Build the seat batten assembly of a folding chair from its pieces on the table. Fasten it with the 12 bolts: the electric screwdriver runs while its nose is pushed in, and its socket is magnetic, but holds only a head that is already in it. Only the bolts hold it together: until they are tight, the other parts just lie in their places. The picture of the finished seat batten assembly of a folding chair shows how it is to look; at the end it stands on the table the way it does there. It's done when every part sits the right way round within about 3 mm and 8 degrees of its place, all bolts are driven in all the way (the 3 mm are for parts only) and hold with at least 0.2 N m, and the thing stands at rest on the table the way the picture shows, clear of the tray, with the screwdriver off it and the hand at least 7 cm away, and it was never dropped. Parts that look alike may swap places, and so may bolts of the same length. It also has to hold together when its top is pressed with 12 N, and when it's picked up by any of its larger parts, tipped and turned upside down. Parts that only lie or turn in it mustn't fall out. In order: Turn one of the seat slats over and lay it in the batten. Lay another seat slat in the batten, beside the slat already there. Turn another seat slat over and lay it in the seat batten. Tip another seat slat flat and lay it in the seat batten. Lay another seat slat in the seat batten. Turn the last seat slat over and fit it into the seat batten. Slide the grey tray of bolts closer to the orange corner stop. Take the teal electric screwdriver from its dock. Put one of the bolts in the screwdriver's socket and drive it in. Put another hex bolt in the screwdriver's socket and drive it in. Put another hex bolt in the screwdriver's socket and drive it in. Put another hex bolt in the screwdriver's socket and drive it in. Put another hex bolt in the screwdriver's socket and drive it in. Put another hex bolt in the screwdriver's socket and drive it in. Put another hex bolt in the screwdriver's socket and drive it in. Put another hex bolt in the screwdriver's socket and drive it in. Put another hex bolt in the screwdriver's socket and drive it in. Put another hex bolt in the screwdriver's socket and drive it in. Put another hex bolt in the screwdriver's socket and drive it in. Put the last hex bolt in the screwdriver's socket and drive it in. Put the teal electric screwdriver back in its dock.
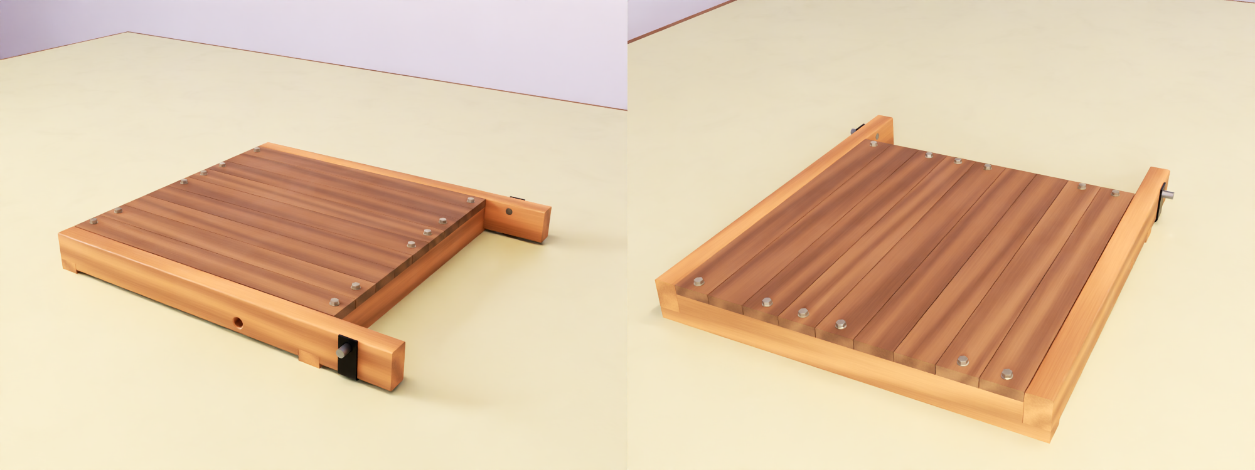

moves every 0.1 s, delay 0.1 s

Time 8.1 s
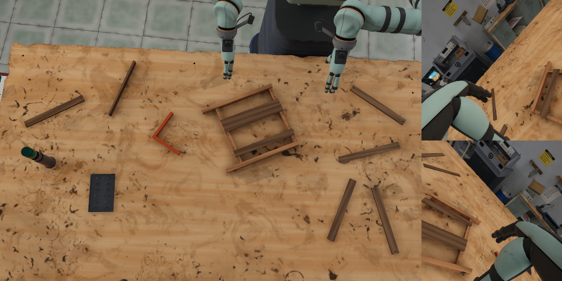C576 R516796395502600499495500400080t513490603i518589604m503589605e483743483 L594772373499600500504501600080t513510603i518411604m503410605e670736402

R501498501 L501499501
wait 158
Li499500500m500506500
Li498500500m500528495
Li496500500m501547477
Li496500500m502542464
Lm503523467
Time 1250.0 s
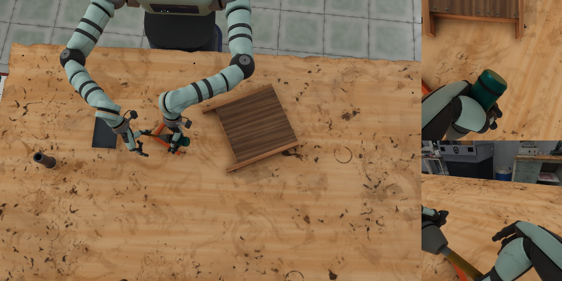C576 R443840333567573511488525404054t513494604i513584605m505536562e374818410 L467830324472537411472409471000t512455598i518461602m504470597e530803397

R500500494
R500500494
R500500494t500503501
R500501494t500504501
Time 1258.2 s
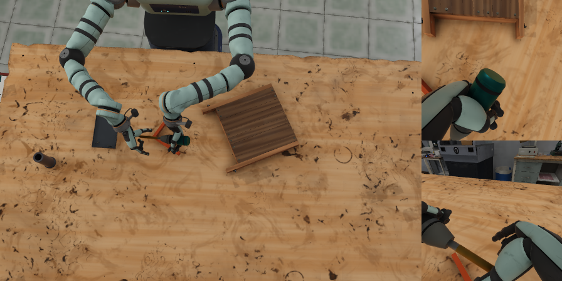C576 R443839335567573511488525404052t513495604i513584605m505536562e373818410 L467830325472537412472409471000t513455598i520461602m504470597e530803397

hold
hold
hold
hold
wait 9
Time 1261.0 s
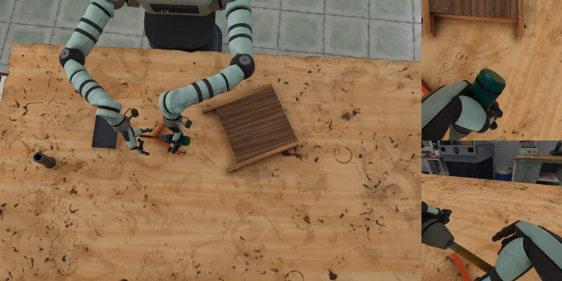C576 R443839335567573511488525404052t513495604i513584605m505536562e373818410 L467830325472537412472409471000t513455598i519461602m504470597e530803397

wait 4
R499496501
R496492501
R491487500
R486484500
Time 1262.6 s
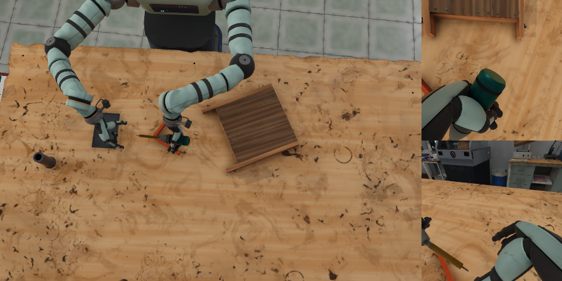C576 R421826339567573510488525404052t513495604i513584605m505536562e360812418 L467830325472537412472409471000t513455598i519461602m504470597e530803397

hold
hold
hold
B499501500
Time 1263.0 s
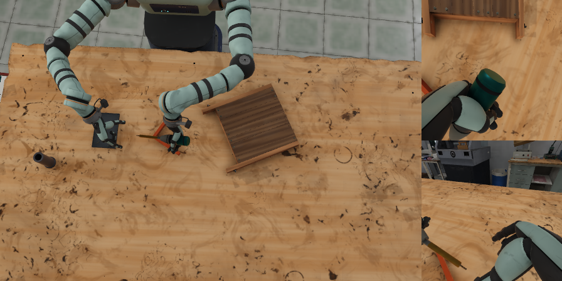C576 R421826339567573510488525404052t513495604i513584605m505536562e360812418 L467830325472537412472409471000t513455598i519461602m504470597e530803397

B496510500
B491524499
B486536499
B483543499
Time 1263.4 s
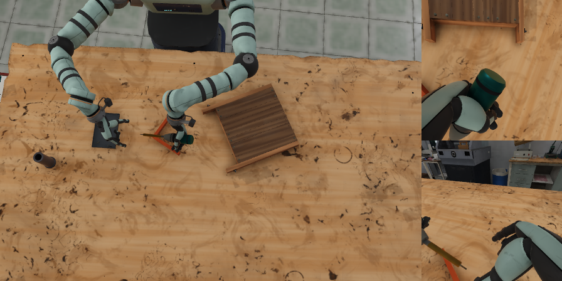C576 R430827342567573511488525404052t513495604i513584605m505536562e370812422 L476830328472538412471409470000t513455598i519461602m504470597e540803400

B483542499
B485535499
B491522499
Lt504490495
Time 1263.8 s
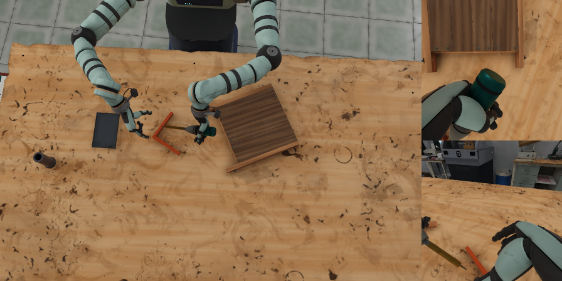C576 R446826349567574510487524404052t513495604i513584605m505536562e385812428 L493829334471537412472408471000t513455598i519461602m504470597e554803406

hold
hold
hold
hold
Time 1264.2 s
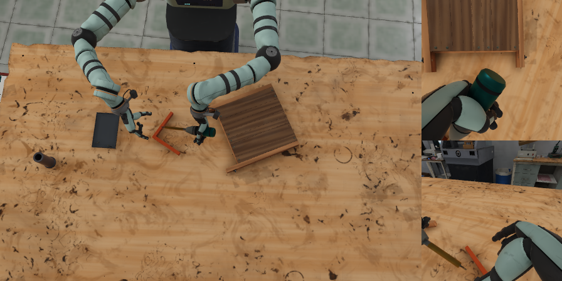C576 R445827348567573510487525404052t513495604i513584605m505536562e385812428 L491830333472537412471409471000t513455598i519461602m504470597e554803406

hold
hold
hold
hold
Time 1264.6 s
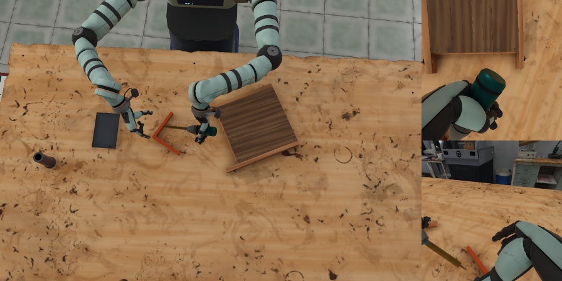C576 R445827348567573510487525404052t513495604i513584605m505536562e385812428 L491830333471537412471409471000t513455598i519461602m504470597e554803406

hold
hold
Rt500499500
Rt500498500i500502500
Rt500496499i500504499
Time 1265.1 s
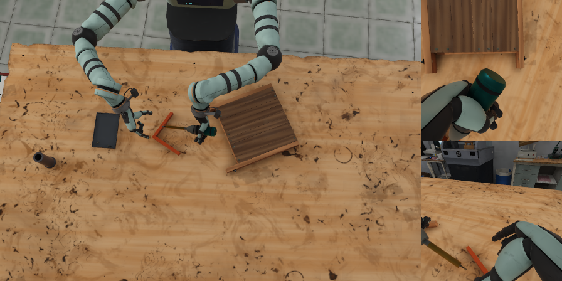C576 R445826348567573510487525404053t513495604i513584605m505536562e385812428 L491830333471537412471409471000t513455598i519461602m504470597e554803406

Rt500496499i500504499
Rt500496499
hold
hold
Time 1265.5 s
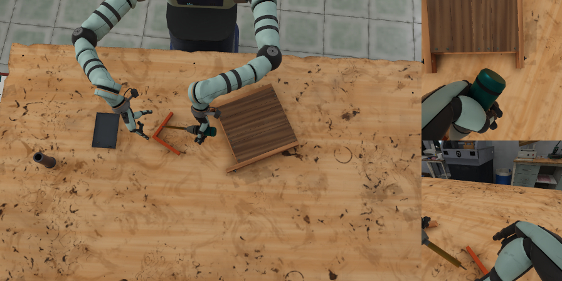C576 R445826348567573510487525404060t513490603i513588604m505536562e385812428 L491830333471537412471409471000t513455598i519461602m504470597e554803406

hold
hold
hold
hold
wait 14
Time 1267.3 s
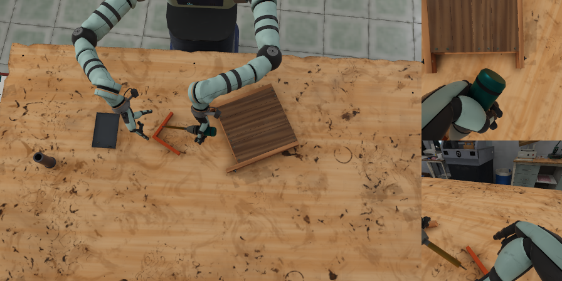C576 R445826348567573510487525404061t513489603i513589604m505536562e385812428 L491830333471537412471409471000t513455598i519461602m504470597e554803406

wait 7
R499499501500499501500t500510501i500495501 L503498501500501500500i497510495
R495501500499498502500t500516501i500490501 L508497499498502500500
R489504499498497504500t500516501i500489501 L516496495496505500500
R481508499496495507500t500514500i500487500 L524494491494508500500
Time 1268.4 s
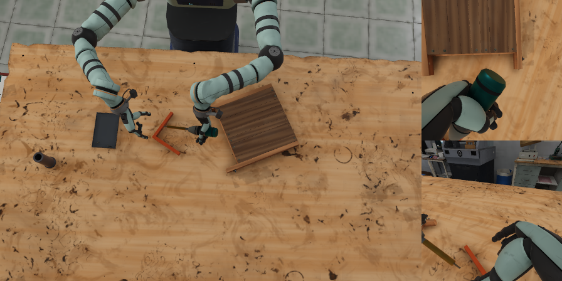C576 R442828347564576511489523403042t513503604i513579605m505536562e384812428 L494829332468534412470408475000t512455598i518461602m504470597e558804406

R474512498495492509500t500513500i500488500 L532493488491511500500
R468514496494490511500t500512500i500488500 L539492485489513500500
R465515495494490512500t500510500i500488500 L544493484488514500500
R464516495494490513500t500508500i500488500 L545493485488514499500
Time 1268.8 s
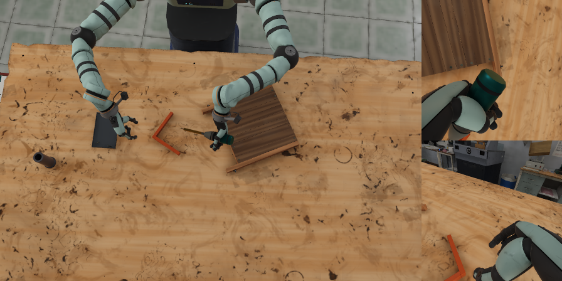C576 R427835345550586512500514401020t513517604i513564605m505536562e382815430 L510827325452521415467406496000t512455598i518461602m504470597e575809410

R463517496494489513500t500508500i500488500 L546492490488514499500
R461517496493489513500t500509500i500489500 L546492497487515500500
R461518497493489513500t500508500i500494500 L547492502487515500500
R462517498493489513500t500503500i501496500 L547493506488514500500
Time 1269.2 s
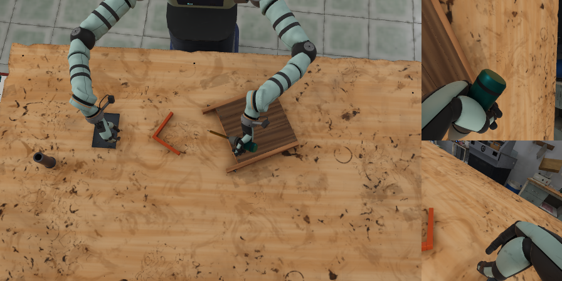C576 R407845342528596509517505402003t513528605i513550606m505536562e381818431 L532823323432504427468408524000t512455598i518461602m504470597e592814419

R462518498494490513500 L547493507488514500500i498509495
R462518497494490512500t500502499i501495499m500500499 L547493508488515500500
R465517497494490512500m500500498 L546493510488515500500
R471512498494492511500t500502499i500497499m500500497 L544492514487515499500
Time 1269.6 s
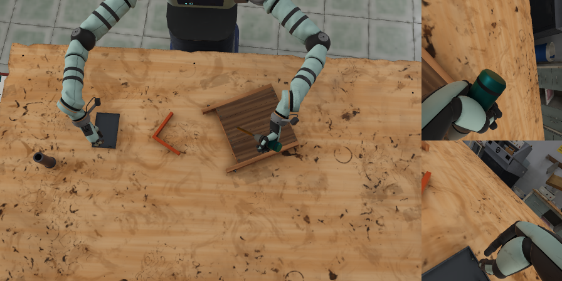C576 R392853340511599504530501405000t513530604i514546605m505537561e380821432 L550821326419494442475414544000t512455598i518461601m504470597e605818430

R478508500496494508500 L542492518487515499500
R485505501497496505500m500500498 L539492522488515500500
R492502501498498503500 L537493526488515500500t506489495
L537493528488515500500
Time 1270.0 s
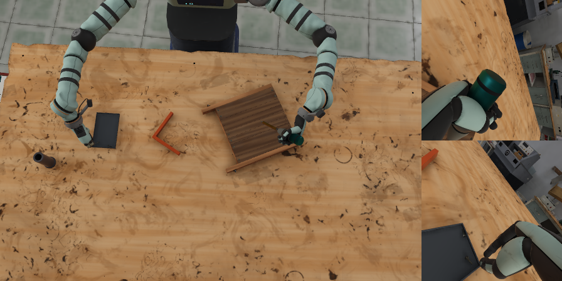C576 R384856340502600500537499407000t513531603i514545604m505537558e380822433 L568818335408486463486425564000t512455598i518461601m504470597e612823440

L535494527488515500500
L531497524489514500500
L524502520492512501500t506489494
L517507515494509501500
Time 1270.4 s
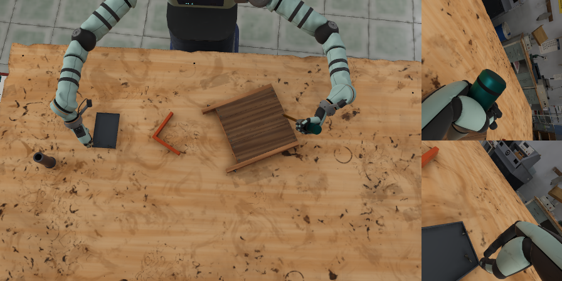C576 R384856340502600500537499407000t513531603i514545604m505537558e380822433 L582818346403482484499437577000t512455598i518461602m504470597e615826444

L510510510496506500500
L503510505
L499507502
L498504502500501500500
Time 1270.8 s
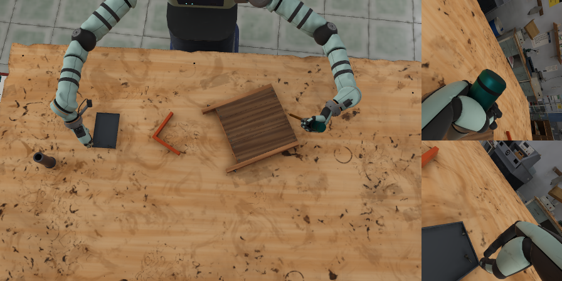C576 R384856339502600500537499407000t513531603i514545604m505537558e380822433 L585823348402481489503440580000t512454598i518461602m504470597e614828444

hold
hold
L499498502500500499500
hold
hold
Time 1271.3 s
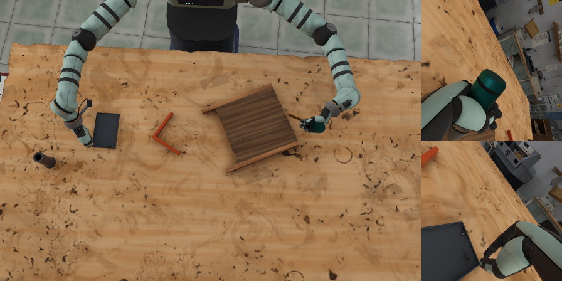C576 R384856339502600500537499407000t513531603i514545604m505537558e380822433 L585824348402481490504440580000t512454598i518461602m504470597e614829444

Li498509496
hold
Li498509495
Li496510495
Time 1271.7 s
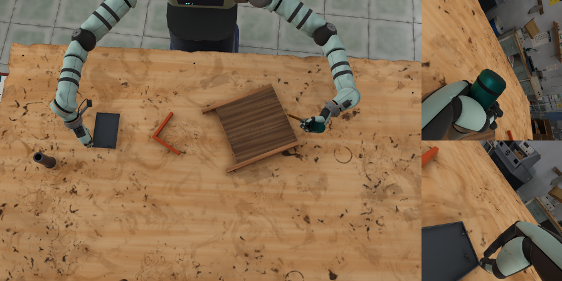C576 R384856339502600500537499407000t513531603i514545604m505537558e380822433 L585824348402481490504440580000t513454598i519461602m504470597e614829444

Lt505490495
Li498509496
Li497510495
Li496510494
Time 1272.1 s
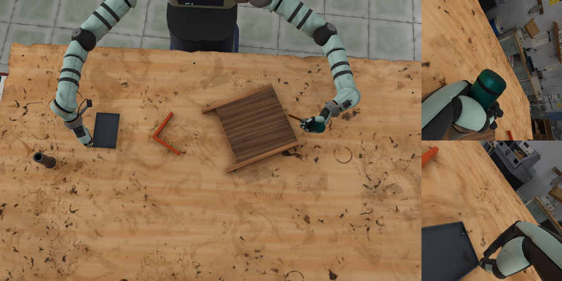C576 R384856339502600500537499407000t513531603i514545604m505537558e380822433 L585824348402481490504440580000t513454598i520461602m504470597e614829444

hold
hold
Li498509496
hold
hold
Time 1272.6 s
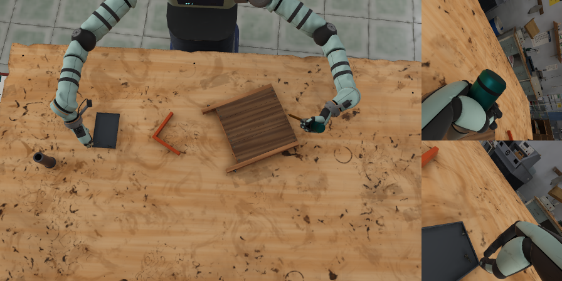C576 R384856339502600500537499407000t513531603i514545604m505537558e380822433 L585824348402481490504440580000t512454598i518461602m504470597e614829444

Li499509495
hold
hold
Li500508496
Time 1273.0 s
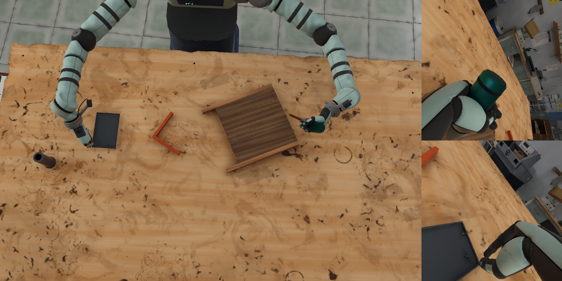C576 R384856339502600500537499407000t513531603i514545604m505537558e380822433 L585824348402481490504440580000t511455598i517461602m504470597e614829444

hold
hold
Li501507497
Lm499502499
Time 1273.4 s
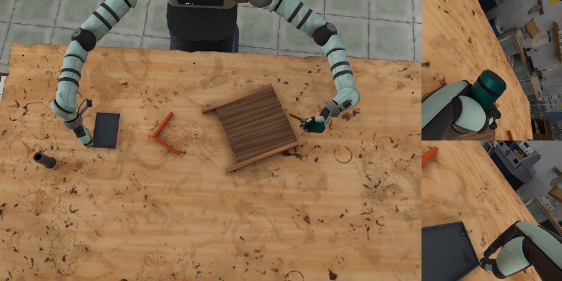C576 R384856339502600500537499407000t513531603i514545604m505537558e380822433 L585824348402481490504440580000t511455598i517461602m504470597e614829444

Li500508496
Li497510495
Lm500501500
Li495509495
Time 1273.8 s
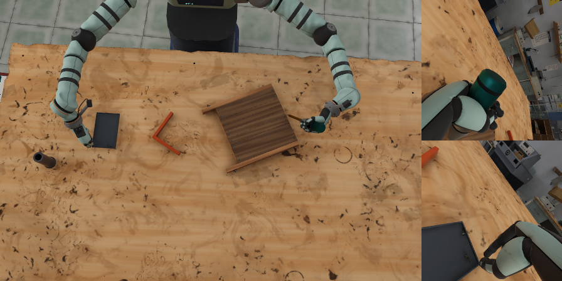C576 R384856339502600500537499407000t513531603i514545604m505537558e380822433 L585824348402481490504440580000t514454598i520461602m504470597e614829444

hold
Lm500502499
Li496509495m500502498
Lm500503498
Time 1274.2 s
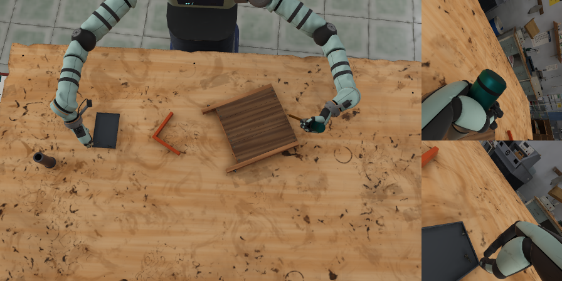C576 R384856339502600500537499407000t513531603i514545604m505537558e380822433 L585824348402481490504440580000t514454598i520462601m504469598e614829444

hold
hold
hold
hold
hold
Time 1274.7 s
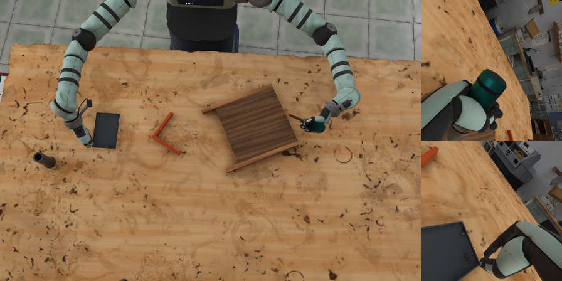C576 R384856339502600500537499407000t513531603i514545604m505537558e380822433 L585824348402481490504440580000t513455598i519462601m504470597e614829444

hold
Lt504491496
Lm499503498
hold
hold
Lm500501499
Lt504490495
hold
Lm500502499
hold
hold
Lm500503498
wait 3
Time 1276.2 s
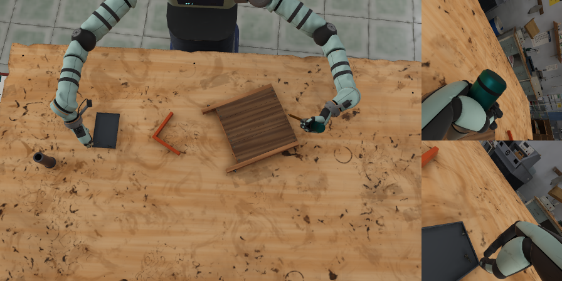C576 R384856339502600500537499407000t513531603i514545604m505537558e380822433 L585824348402481490504440580000t513454598i519462601m504470597e614829444

hold
hold
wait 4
L498497502
L496497502
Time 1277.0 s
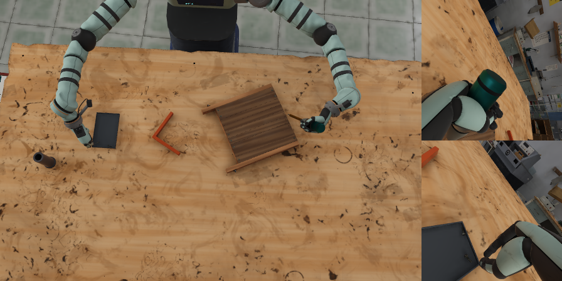C576 R384856339502600500537499407000t513531603i514545604m505537558e380822433 L585824348402481490504440580000t513454598i519462601m504470597e614829444

L493498502
L491499502
L491499502
L493499502
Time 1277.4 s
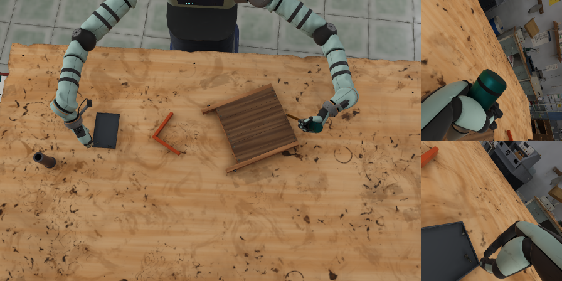C576 R384856339502600500537499407000t513531603i514545604m505537558e380822433 L582824348402481490503440580000t513454598i519462601m504470597e614830445

L495500503
L497501504
L497501504
L498500504
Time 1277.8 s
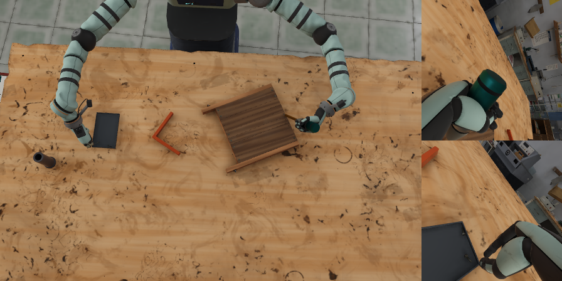C576 R384856339502600500537499407000t513531603i514545604m505537558e380822433 L581825349402481490503440580000t513454598i519462601m504470597e615831446

L498500503
L498500503
hold
hold
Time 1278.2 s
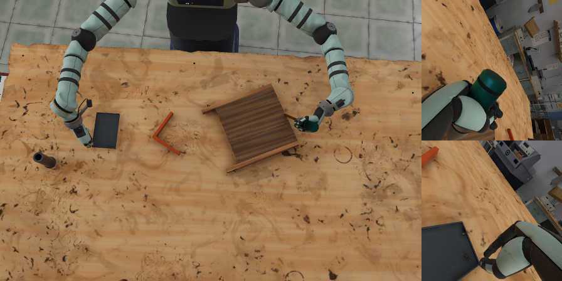C576 R384856340502600500537499407000t513531603i514545604m505537558e380822433 L580826349402481490503440580000t513454598i519462601m504470597e615831446

L499499502
Lt504491496
hold
hold
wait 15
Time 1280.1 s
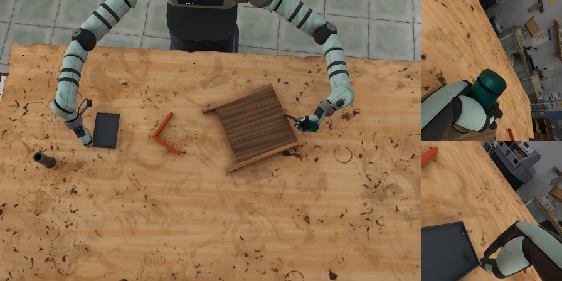C576 R384856340502600500537499407000t513531603i514545604m505537558e380822433 L580826349402482490503440580000t513454598i519462601m504470597e615831446

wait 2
L497498504499500499500
L494495508495500497500
L490492513491499494500
L488491517489499492500
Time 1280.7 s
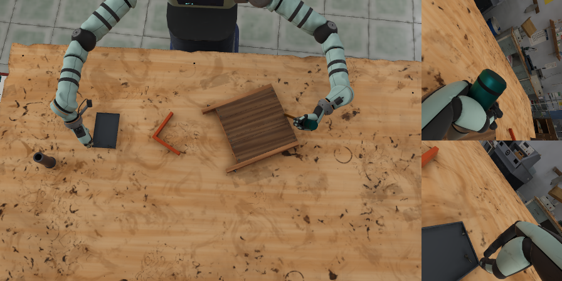C576 R384856339502600500537499407000t513531603i514545604m505537558e380822433 L578824352401486491500446584000t513454598i519462601m504470597e617831449

L487490518488500491500
L486491518487500491500
L486493519486500491500
L486495520486500490500t504490495
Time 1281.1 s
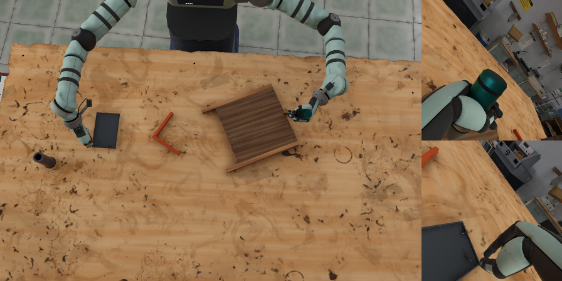C576 R384856340502600500537499407000t513531603i514545604m505537558e380822433 L572821361400501493493467594000t513454598i519462601m504470597e620830457

L486496521487500490500e503508514
L486498521487501491500
L487498518488501492500
L490499514491500494500
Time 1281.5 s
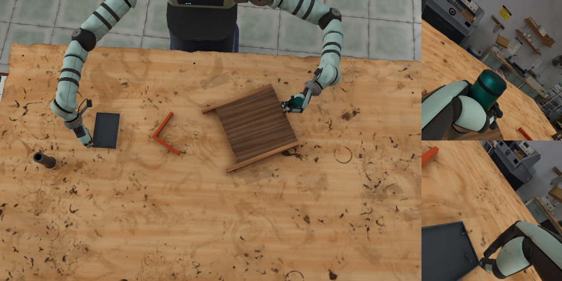C576 R384856339502600500537499407000t513531603i514545604m505537558e380822433 L567821368401512492490484598000t513454598i519462601m504470597e622833464

L494499510494500496500
L497499505497501498500
L498500503499501499500
hold
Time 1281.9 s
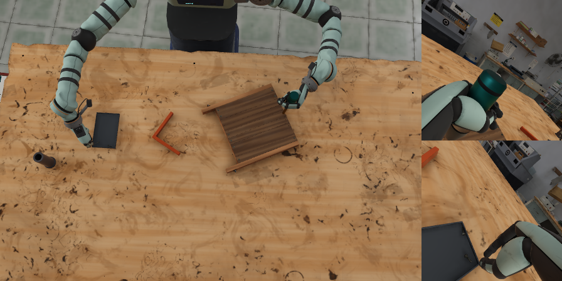C576 R384856340502600500537499407000t513531603i514545604m505537558e380822433 L565822370402515491490491599000t513454598i519462601m504470597e622834466

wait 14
Lt504491496
hold
hold
hold
hold
hold
hold
hold
L499499502
L500501502t504490495
L500503501
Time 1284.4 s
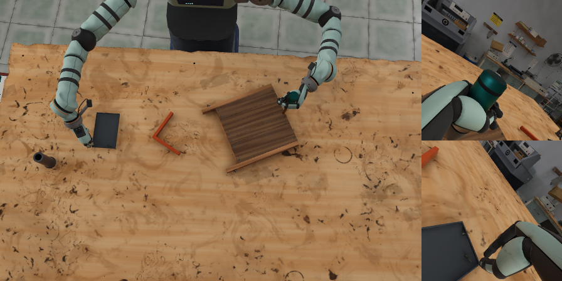C576 R384856340502600500537499407000t513531603i514545604m505537558e380822433 L565822370402515491490491599000t513454598i519462601m504470597e622834466

L500504501
L500504501
hold
L500502501
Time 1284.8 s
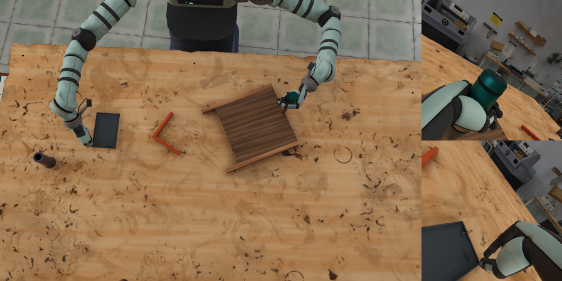C576 R384856340502600500537499407000t513531603i514545604m505537558e380822433 L565823370402516491490491599000t513454598i519462601m504470597e622835466

L500502501
hold
hold
L501502501
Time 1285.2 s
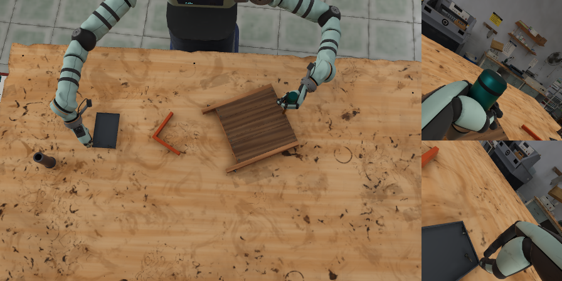C576 R384856340502600500537499407000t513531603i514545604m505537558e380822432 L565824370402517491490491599000t513454598i519462601m504470597e622835466

hold
L500503501
hold
Lt503491496
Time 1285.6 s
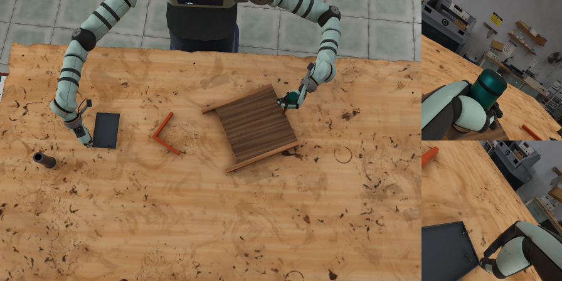C576 R384856340502600500537499407000t513531603i514545604m505537558e380822432 L565824370402517491490491599000t513454598i519462601m504470597e622835466

L501503500
hold
L501503501
hold
